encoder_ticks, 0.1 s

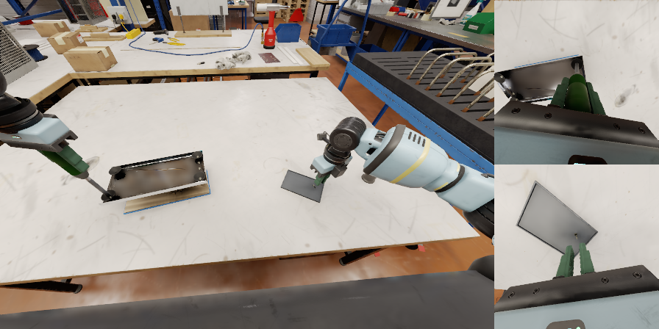R joints 88 50 -67 100 71 -92 -155, 512 -291 59, 0 0 -100, 34 -94 0, 12. L joints 122 67 -83 103 95 -101 24, 482 389 238, 0 0 -100, 22 98 0, 30. Torso joints 399. Base. Camera 194 -6 539, 65 -5 -76, -8 -100 0
3044,2617,1287,3181,2861,997,288,12,3441,2807,1101,3221,3126,902,2325,30,399,0,0,2048

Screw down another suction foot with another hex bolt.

3044,2617,1287,3181,2861,997,288,12,3442,2805,1101,3218,3126,900,2324,1,399,0,0,2048
